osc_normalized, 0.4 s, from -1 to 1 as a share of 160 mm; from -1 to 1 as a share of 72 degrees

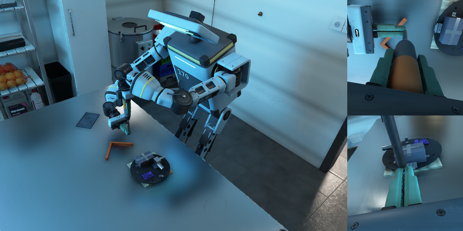R 531 -11 100, 0 98 -19, 100 0 0, 1. L 531 -6 264, -1 4 -100, 16 99 4, 34. Base. Camera 1127 1029 1113, -53 -60 -60, -77 64 5

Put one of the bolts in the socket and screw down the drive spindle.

[0.000, 0.000, 0.000, 0.000, 0.000, 0.000, 0.95, -0.004, -0.003, -0.004, -0.002, -0.005, 0.102, 1.00, 0.000, 0.000, 0.000]
